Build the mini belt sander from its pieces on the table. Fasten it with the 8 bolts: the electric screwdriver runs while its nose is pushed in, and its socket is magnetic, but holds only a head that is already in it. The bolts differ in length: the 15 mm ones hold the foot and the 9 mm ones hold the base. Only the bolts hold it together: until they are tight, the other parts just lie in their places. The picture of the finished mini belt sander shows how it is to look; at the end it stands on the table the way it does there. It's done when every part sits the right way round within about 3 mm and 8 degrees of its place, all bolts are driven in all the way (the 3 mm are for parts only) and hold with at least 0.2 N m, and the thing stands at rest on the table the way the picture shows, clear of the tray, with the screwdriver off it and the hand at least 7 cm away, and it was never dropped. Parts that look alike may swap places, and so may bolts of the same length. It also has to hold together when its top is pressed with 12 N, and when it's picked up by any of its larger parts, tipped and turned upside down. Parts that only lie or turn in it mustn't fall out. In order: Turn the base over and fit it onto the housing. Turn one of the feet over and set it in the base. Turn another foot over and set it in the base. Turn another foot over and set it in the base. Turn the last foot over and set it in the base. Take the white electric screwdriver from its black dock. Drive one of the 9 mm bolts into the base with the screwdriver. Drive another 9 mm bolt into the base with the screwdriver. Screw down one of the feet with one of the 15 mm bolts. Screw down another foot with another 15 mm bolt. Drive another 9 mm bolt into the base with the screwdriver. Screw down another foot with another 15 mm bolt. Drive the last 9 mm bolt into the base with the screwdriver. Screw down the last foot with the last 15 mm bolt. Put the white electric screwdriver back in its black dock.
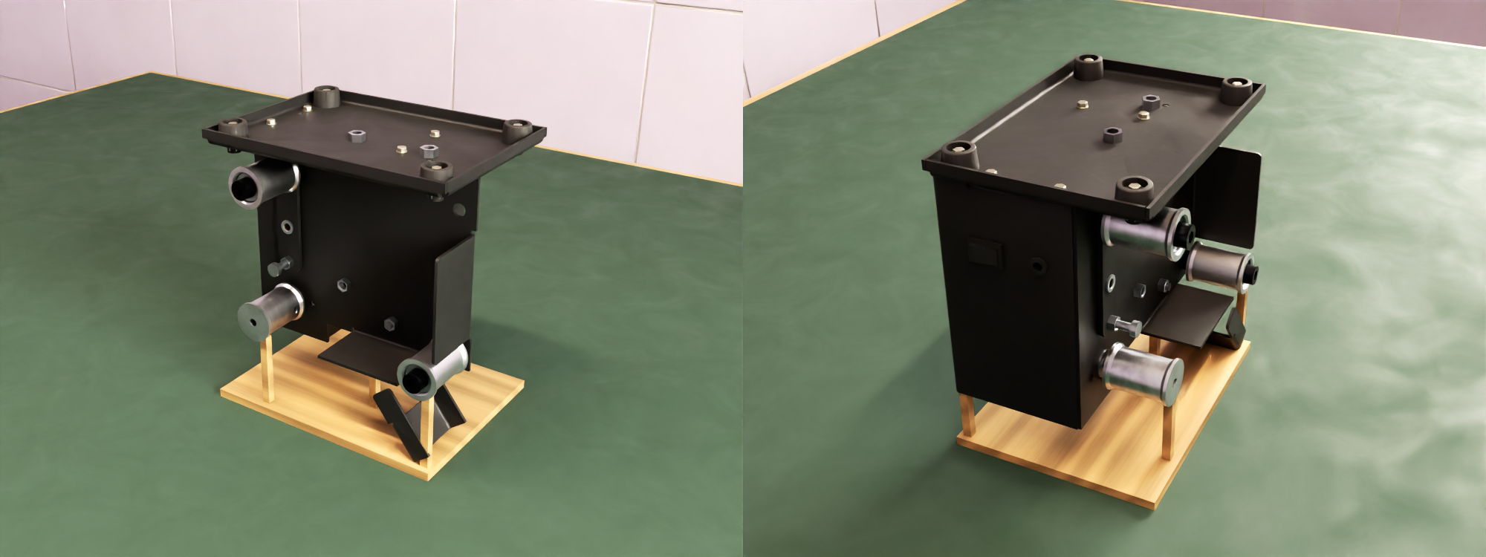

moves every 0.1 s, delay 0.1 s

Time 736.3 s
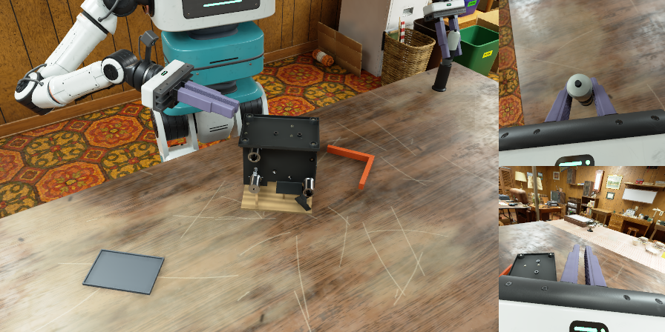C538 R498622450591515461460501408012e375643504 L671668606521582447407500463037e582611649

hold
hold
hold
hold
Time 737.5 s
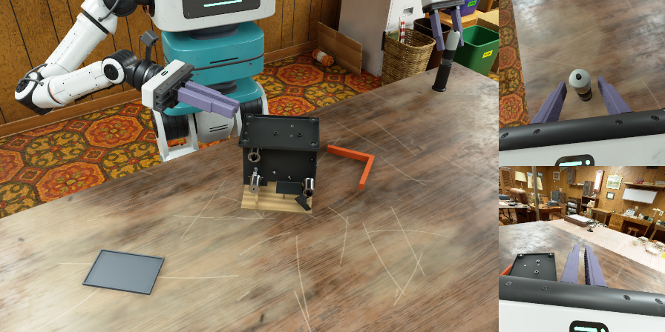C538 R498622450591515461460501408012e375643504 L669662611521582447407500463066e580609650

L495483513
L495483514
L493485518
L490488521
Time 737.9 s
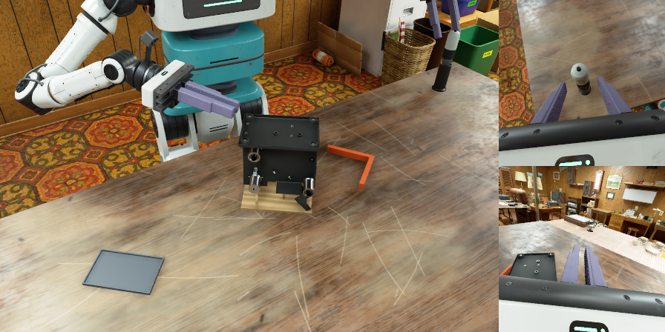C538 R498622450591515461460501408012e375643504 L666653618521582447407500463066e577606653

L492491518
L497494512
L502496503
L506497494
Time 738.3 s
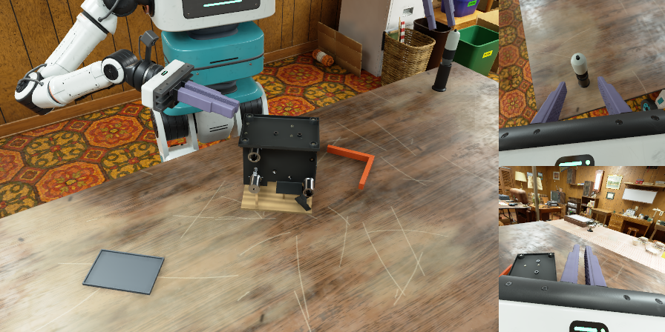C538 R498622450591515461460501408012e375643504 L665650623521582447407500463066e576604654

L508498491
L508500492
L505500494
L502500497
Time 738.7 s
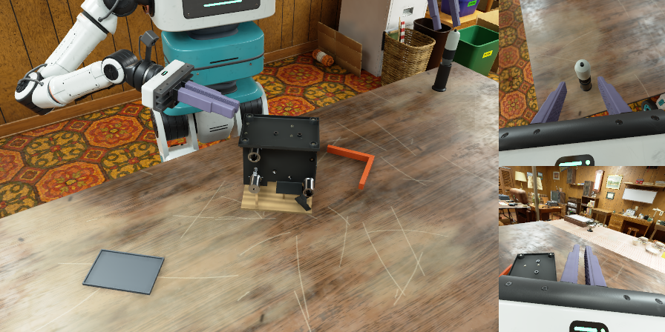C538 R498622450591515461460501408012e375643504 L668650620521582447407500463066e579604652

hold
hold
hold
hold
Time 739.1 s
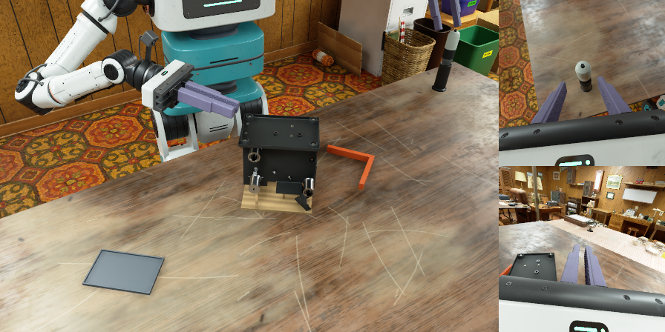C538 R498622450591515461460501408012e375643504 L668650620521582447407500463066e579604652

hold
hold
hold
hold
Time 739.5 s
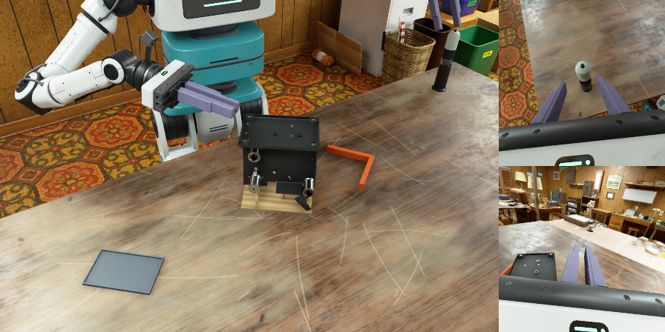C538 R498622450591515461460501408012e375643504 L668650620521582447407500463066e579604652

done
